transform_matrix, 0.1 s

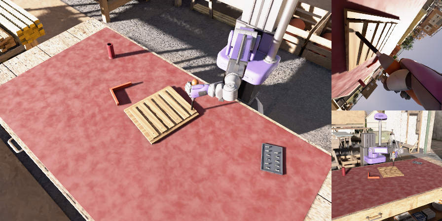R 607 -19 161, -33 -94 -11, 93 -31 -21, 0, tips 36 65 102, 19 32 74, 6 29 74, -8 26 70, -20 27 70. Base. Camera 1391 502 1092, -48 -41 -77, -64 77 0
matrix: -0.167 0.928 -0.333 0.607 0.171 -0.305 -0.937 -0.019 -0.971 -0.213 -0.108 0.161; gripper: 0.000; thumb: 0.036 0.065 0.102; index: 0.019 0.032 0.074; middle: 0.006 0.029 0.074; ring: -0.008 0.026 0.070; little: -0.020 0.027 0.070
base: 0.000 0.000 0.000

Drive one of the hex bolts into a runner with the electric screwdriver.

matrix: -0.168 0.927 -0.335 0.606 0.164 -0.309 -0.937 -0.019 -0.972 -0.212 -0.100 0.160; thumb: 0.035 0.071 0.099; index: 0.020 0.032 0.057; middle: 0.006 0.029 0.073; ring: -0.008 0.029 0.053; little: -0.018 0.027 0.051
